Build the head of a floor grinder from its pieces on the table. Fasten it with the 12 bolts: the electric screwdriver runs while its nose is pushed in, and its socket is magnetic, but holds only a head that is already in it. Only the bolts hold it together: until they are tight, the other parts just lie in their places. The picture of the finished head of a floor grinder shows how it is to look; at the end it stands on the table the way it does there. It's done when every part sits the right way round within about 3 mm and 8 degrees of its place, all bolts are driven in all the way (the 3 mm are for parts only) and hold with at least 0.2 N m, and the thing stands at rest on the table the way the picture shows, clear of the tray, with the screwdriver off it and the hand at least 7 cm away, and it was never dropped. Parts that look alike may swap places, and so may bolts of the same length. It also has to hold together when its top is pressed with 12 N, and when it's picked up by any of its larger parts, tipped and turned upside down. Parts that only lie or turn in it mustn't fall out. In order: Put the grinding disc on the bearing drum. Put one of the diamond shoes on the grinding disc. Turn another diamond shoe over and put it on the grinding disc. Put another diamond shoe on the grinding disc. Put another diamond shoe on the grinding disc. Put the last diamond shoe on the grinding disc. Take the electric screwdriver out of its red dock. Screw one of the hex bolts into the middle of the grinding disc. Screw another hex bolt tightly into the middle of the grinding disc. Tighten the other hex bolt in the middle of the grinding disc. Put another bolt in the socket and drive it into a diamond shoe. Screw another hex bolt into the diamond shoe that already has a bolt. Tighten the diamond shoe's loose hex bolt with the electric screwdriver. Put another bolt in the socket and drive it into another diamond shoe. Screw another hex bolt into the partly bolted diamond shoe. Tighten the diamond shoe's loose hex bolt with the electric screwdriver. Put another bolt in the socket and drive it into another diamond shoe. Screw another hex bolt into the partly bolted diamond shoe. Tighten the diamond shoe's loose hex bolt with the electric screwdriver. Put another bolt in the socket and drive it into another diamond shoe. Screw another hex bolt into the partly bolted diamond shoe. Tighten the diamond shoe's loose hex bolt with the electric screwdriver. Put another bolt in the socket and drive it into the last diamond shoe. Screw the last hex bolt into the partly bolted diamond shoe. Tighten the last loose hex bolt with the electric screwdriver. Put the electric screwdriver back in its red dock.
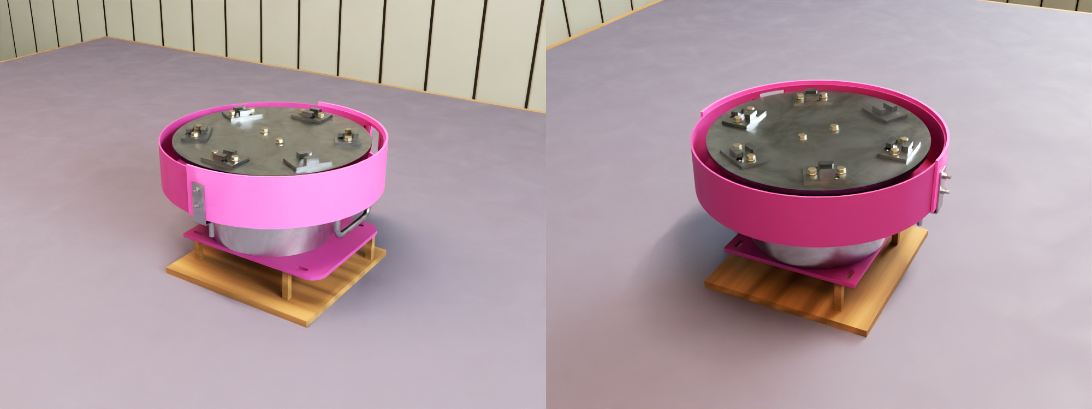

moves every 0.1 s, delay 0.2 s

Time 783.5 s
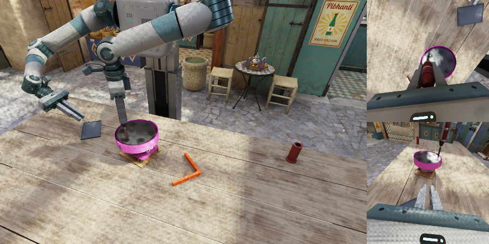C536 R384638447582549471467501406013e302589545 L444615413500600501473499596029e525521424

hold
hold
hold
hold
hold
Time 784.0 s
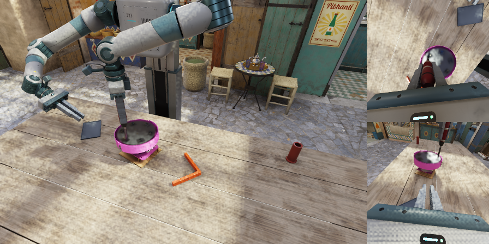C536 R384638447582549471467501406013e302589545 L444615413500600501473499596029e525521424

L502503501
L502500501
L502496501
L501492501
L499491503
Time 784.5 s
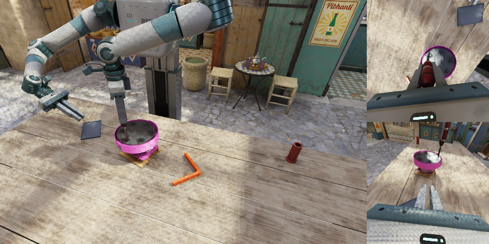C536 R384638447582549471467501406013e302589545 L444615413500600501473499596029e525521424

L495490505e492493500
L491490508
L490494509
L492499507
hold
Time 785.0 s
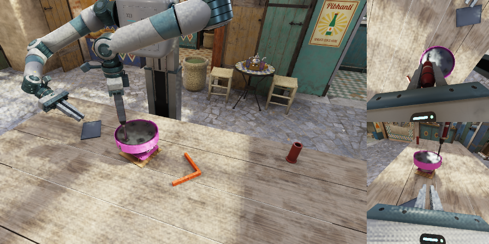C536 R384638447582549471467501406013e302589545 L442612414500600501473499596029e523518424

L499500502
hold
hold
hold
hold
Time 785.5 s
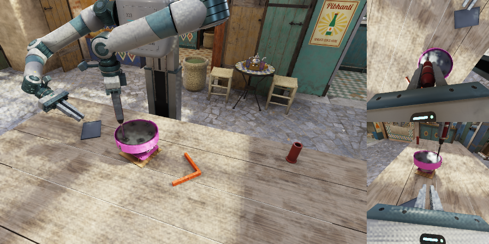C536 R384638447582549471467501406013e302589545 L441612415500600501473499596029e521518424

hold
L501499500
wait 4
L500500502
hold
L500501502
L500501502
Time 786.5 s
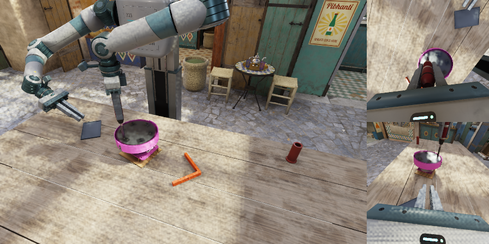C536 R384638447582549471467501406013e302589545 L440613415500600501473499596029e521518424

hold
L501502501
L501502501
L501502501
L501503501
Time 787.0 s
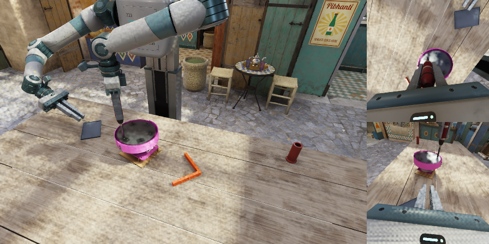C536 R384638447582549471467501406013e302589545 L440613416500600501473499596029e521518423

hold
hold
L501502501
hold
L501503501
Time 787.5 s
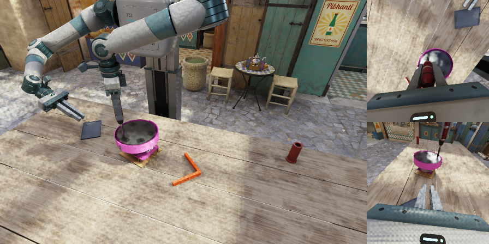C536 R384638447582549471467501406013e302589545 L440614416500600501473499596029e521519423

hold
hold
hold
L501503501
hold
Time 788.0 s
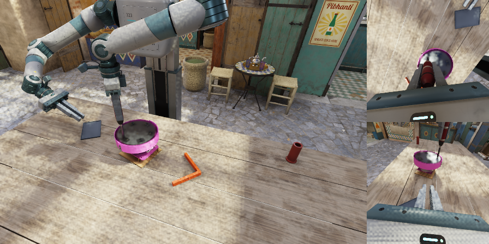C536 R384638447582549471467501406013e302589545 L440614416500600501473499596029e520519423

hold
hold
L501503501
hold
hold
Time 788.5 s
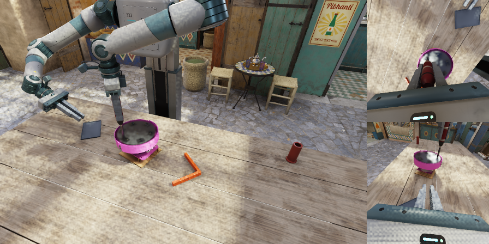C536 R384638447582549471467501406013e302589545 L440614416500600501473499596029e520519423

L501503501
hold
L501503501
hold
L501503501
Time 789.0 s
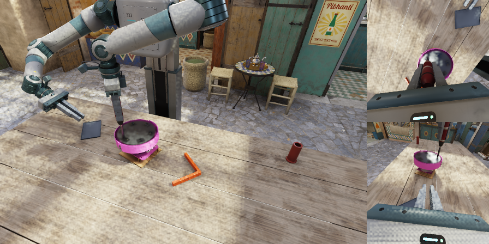C536 R384638447582549471467501406013e302589545 L440614416500600501473499596029e520519423

hold
L501504501
hold
hold
hold
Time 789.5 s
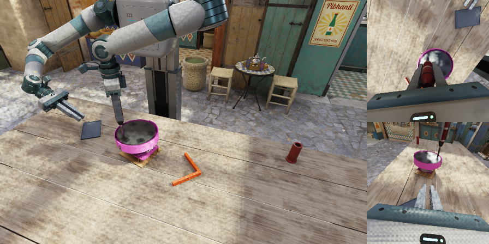C536 R384638447582549471467501406013e302589545 L440615416500600501473499596029e520520423

hold
L501504501
hold
L501504501
L501504501
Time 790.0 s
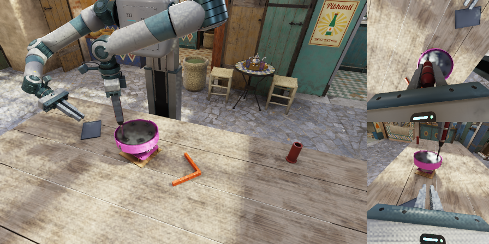C536 R384638447582549471467501406013e302589545 L440615416500600501473499596029e520520423

L501505501
hold
hold
hold
hold
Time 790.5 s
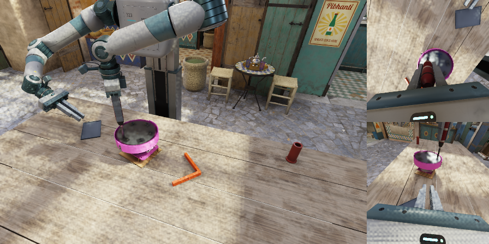C536 R384638447582549471467501406013e302589545 L440615416500600501473499596029e520520423

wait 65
R501497501 L502503501
R501494501500500501500 L502502501
R497488504501500504500 L502498501
R492480509502500508500 L502492501
R483474517505500515500 L506488501
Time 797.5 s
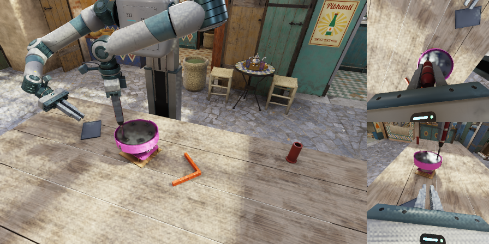C536 R384638447582550471467501406013e301589545 L440615416500600501473499596029e520520423

R474469526508500523500 L513484501500501500500
R466466534510499530500 L526481502500502500500
R459465540512499535500 L540484503500504500500e535492509
R455464542512500538500 L552490503500505500500
R451463542513500540500 L560494502501506500500
